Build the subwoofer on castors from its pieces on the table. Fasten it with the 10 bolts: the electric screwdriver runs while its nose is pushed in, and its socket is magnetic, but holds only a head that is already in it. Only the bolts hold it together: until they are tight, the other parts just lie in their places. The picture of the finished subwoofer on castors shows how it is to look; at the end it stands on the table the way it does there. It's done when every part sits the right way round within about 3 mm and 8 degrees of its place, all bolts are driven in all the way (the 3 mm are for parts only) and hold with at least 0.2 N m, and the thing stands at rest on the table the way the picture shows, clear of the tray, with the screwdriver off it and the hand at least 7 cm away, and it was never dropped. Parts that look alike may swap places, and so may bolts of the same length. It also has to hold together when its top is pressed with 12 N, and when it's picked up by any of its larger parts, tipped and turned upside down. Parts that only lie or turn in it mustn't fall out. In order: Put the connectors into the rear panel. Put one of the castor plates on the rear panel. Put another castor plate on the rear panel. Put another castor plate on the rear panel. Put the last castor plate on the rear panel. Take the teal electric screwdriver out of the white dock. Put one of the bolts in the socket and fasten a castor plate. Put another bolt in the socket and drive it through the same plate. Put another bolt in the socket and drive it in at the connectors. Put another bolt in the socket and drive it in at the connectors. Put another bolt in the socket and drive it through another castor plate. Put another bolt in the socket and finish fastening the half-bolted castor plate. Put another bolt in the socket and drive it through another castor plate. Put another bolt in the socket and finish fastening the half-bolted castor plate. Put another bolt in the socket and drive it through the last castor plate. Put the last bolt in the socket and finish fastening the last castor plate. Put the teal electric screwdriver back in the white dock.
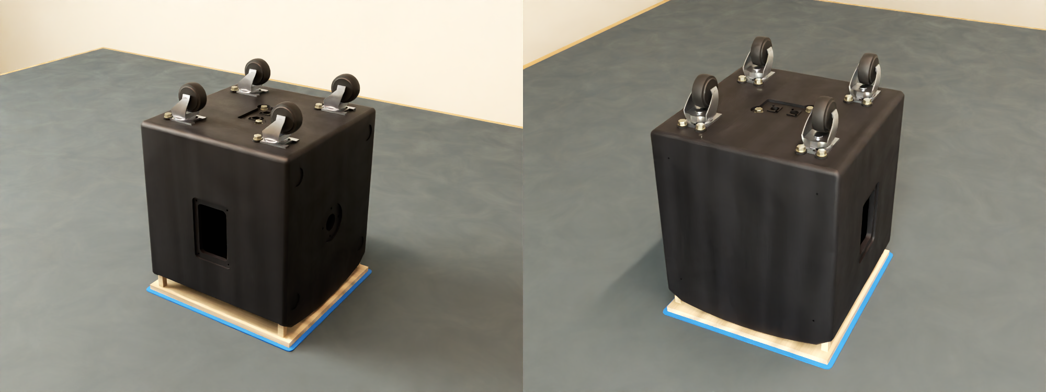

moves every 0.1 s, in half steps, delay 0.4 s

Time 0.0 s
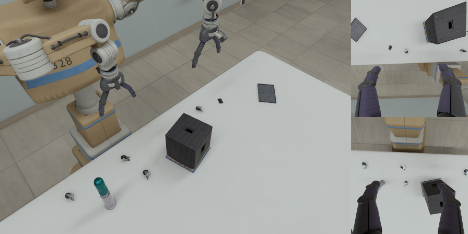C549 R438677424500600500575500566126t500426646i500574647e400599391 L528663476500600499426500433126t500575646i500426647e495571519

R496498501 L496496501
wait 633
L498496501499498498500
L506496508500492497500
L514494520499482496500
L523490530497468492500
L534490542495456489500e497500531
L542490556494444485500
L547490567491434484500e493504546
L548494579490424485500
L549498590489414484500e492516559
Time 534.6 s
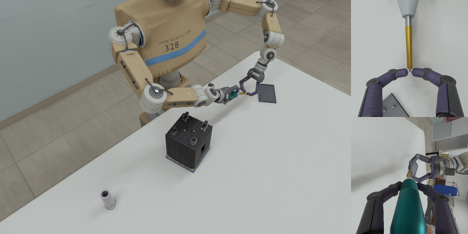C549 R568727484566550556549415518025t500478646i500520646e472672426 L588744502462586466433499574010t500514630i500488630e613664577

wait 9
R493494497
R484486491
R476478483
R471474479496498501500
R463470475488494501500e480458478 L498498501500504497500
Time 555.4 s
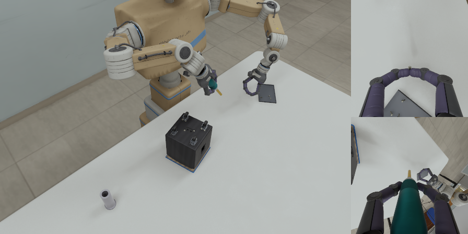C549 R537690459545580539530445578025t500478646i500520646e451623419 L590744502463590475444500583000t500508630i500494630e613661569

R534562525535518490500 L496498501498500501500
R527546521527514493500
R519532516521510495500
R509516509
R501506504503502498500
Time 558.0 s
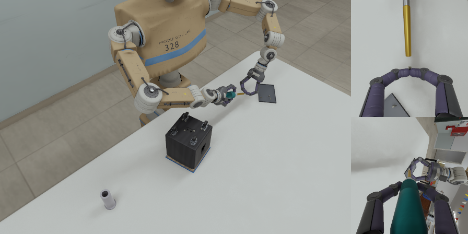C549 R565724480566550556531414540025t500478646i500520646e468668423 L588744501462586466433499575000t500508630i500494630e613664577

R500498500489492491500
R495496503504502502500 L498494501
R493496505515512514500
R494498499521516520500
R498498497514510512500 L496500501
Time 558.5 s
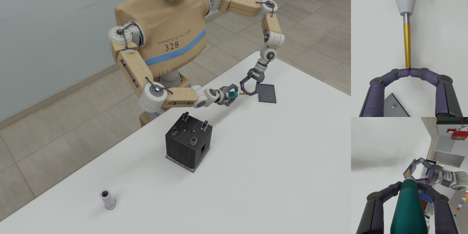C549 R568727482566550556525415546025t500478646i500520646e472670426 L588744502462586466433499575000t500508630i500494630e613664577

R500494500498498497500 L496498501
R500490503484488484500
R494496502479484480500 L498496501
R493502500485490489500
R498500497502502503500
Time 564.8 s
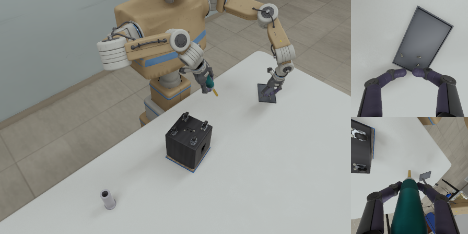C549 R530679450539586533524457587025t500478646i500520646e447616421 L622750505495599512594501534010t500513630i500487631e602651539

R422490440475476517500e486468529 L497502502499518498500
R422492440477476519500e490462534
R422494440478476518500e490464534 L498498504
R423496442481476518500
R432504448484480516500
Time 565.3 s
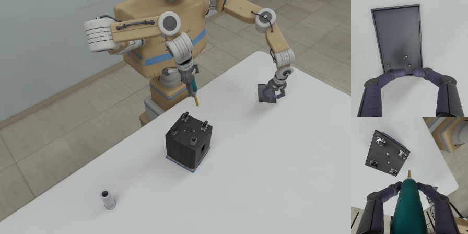C549 R510670433521596518505481598025t500478646i500520646e439604427 L627755505503599513598500479011t500514630i500486631e600656537

R451512461488486514500
R471524476491490509500
R488536489
R493540497497498502500e507514485
R497536502
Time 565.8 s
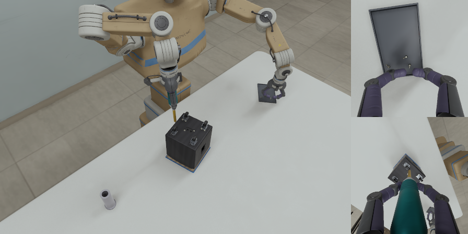C549 R491671417505600504487497599025t500478646i500520646e434598433 L627755506503599513597500477011t500514630i500486631e601656538

R500522503
R500508503
R500498503
hold
hold
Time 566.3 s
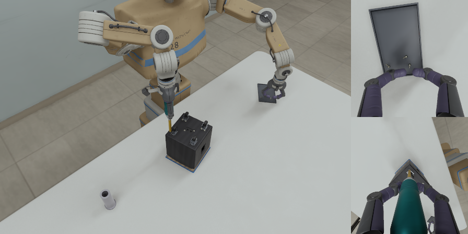C549 R489681415502600501483499599025t500478646i500520646e434601430 L627755506503599513597500477011t500514630i500486631e601656538

hold
hold
hold
hold
hold
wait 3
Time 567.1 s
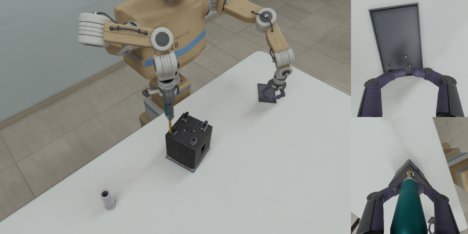C549 R489682415502600501483499599025t500478646i500520646e434602430 L627755506503599513597500477011t500514630i500486631e601656538

hold
hold
hold
hold
hold
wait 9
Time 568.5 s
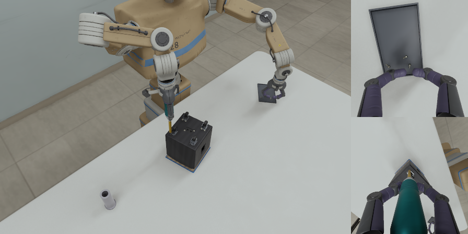C549 R489682415502600501483499599025t500478646i500520646e434602430 L627755506503599513597500477011t500514630i500486631e601656538

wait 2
R500500503
R500504503
R501504504
R501500504
R498498504
R496496501
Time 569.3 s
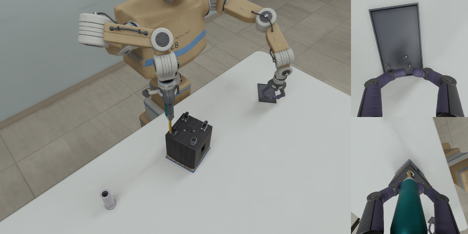C549 R489682415502600501483499599025t500478646i500520646e434602429 L627755506503599513597500477011t500514630i500486631e601656538

R497496500
R503496500
R501496504
R497496507
R497496502
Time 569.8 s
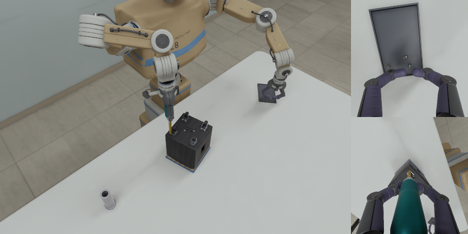C549 R489683415502600501483499599025t500478646i500520646e434602429 L627755506503599513597500477011t500514630i500486631e601656538

R500496497
R500496500
R502496506
R499498506
hold
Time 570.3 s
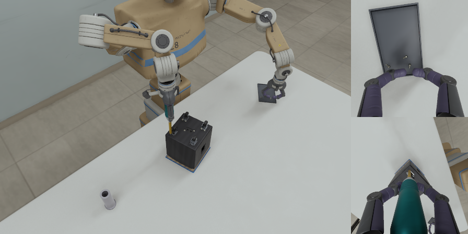C549 R489684415502600501483499599025t500478646i500520646e434602429 L627755506503599513597500477011t500514630i500486631e601656538

R497496502
hold
hold
R500496503
hold
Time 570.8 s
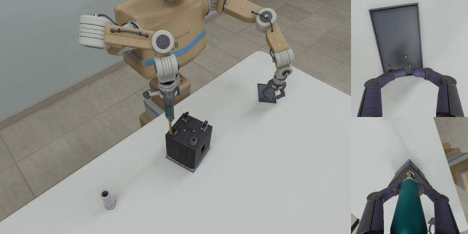C549 R489684415502600501483499599025t500478646i500520646e434603429 L627755506503599513597500477011t500514630i500486631e601656538

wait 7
R500500503
R500504503
R498506504
R497506502
hold
hold
hold
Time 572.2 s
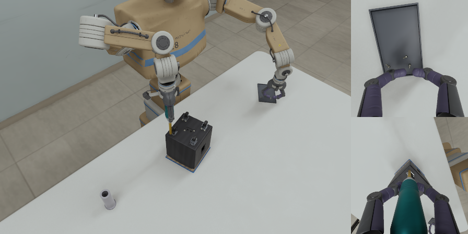C549 R489685415502600501483499599025t500478646i500520646e434603428 L627755506503599513597500477011t500514630i500486631e601656538

hold
R500504503
hold
hold
R497502502
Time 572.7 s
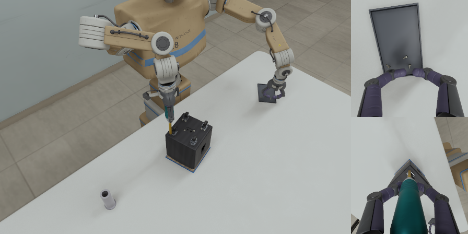C549 R489685415502600501483499599025t500478646i500520646e434603428 L627755506503599513597500477011t500514630i500486631e601656538

hold
L500500503
R498504501 L498506504
L498508504
L498508504
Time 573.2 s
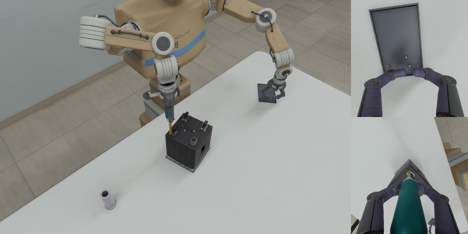C549 R489685415502600501483499599025t500478646i500520646e434603428 L627755506503599513597500477011t500514630i500486631e601656538

Ri500463479 L498510504e491522494
R497504502 L498508504
L498506504
L497506502
R500504503 L497506502
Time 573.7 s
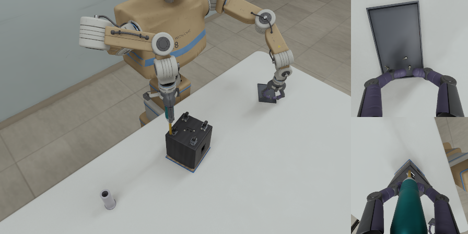C549 R489686415502600501483499599025t500478646i500520646e434604428 L627757506503599513597500477011t500514630i500486631e601658537

L497496502
R498504501 Lt500501501
hold
hold
hold
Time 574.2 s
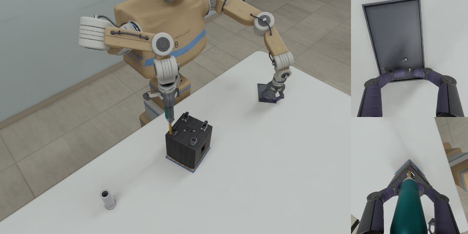C549 R489686415502600501483499599025t500478646i500520646e434604428 L627759506503599513597500477010t500513629i500487630e600661537

hold
Lt500499500i500501500
Lt500495500i500505500
R498504504 L498498501
Lt500496500i500505500
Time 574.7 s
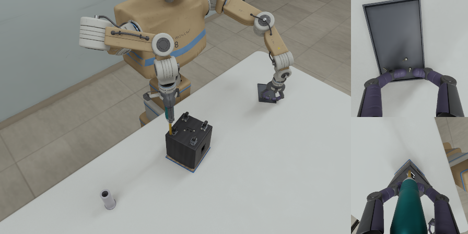C549 R489686415502600501483499599025t500478646i500520646e434604428 L627759506503599513597500477011t500514630i500486631e600660537

L497498502t500496500i500505500
Li500505500
R498504501 Lt500497500
Lt500500499i500503498
Lt500498498i500505497
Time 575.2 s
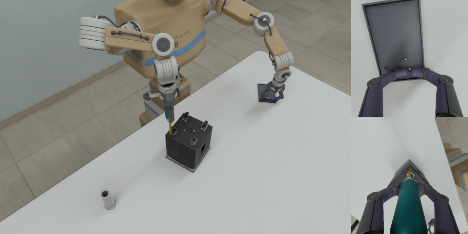C549 R489686415502600501483499599025t500478646i500520646e434604428 L627759506503599513597500477001t500509630i500491631e600661537

Lt500497497i500506496
R497504502 Lt500496497i500507496
L498494504t500495496i500509494
L498490504
L497482502t500494496
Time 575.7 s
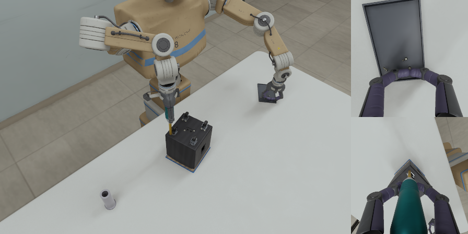C549 R489686415502600501483499599025t500478646i500520646e435604428 L627759506503599513597500477000t500508630i500494631e600661537

L497476502
L497476502
L497478502
hold
hold
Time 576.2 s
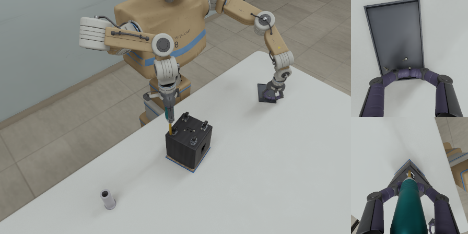C549 R489686415502600501483499599025t500478646i500520646e434604428 L627758506503599512597499477000t500507629i500494630e600659537

hold
Lt500494497
hold
Li500510494
hold
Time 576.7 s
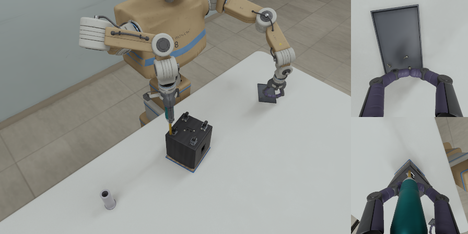C549 R489686415502600501483499599025t500478646i500520646e434604428 L627754506503599512597500477000t500507629i500494630e602657538

hold
hold
hold
hold
hold
